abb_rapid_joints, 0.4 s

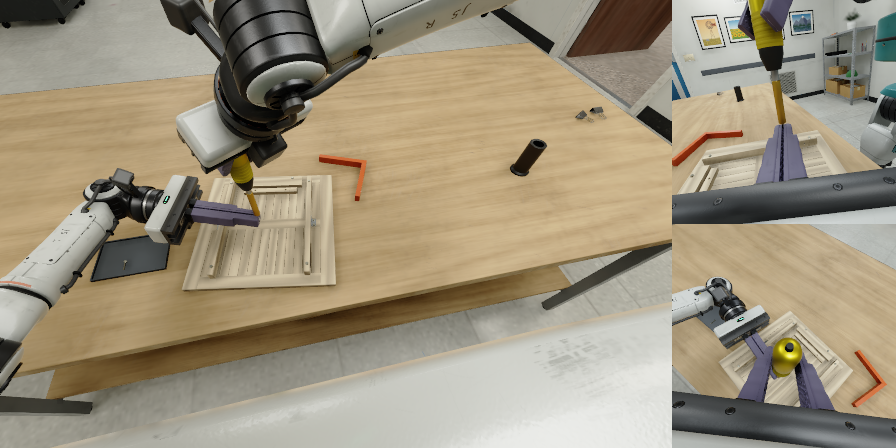R joints 115 16 -105 112 -108 59 -106, 484 67 254, 53 32 -79, 52 -86 0, 32. L joints 44 27 -43 52 -53 91 -100, 482 75 110, -25 -96 -15, -97 26 0, 1. Torso joints 342. Base. Head -12 55. Camera 141 -15 540, 56 -12 -82, -21 -98 0
T_ROB_R: MoveAbsJ [115.1,15.9,-105.1,111.5,-107.8,58.6,-105.6], vmax, fine, tool0;
T_ROB_R: g_MoveTo 32.3;
T_ROB_L: MoveAbsJ [44.3,26.8,-43.5,52.0,-52.7,91.2,-100.0], vmax, fine, tool0;
T_ROB_L: g_MoveTo 1.4;
Set_torso [341.9];
Set_base [0.0,0.0,0.0];
Set_head [-12.0,54.9];

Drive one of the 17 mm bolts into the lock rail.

T_ROB_R: MoveAbsJ [115.1,15.8,-105.1,111.7,-108.1,58.8,-105.3], vmax, fine, tool0;
T_ROB_R: g_MoveTo 0.0;
T_ROB_L: g_MoveTo 16.7;
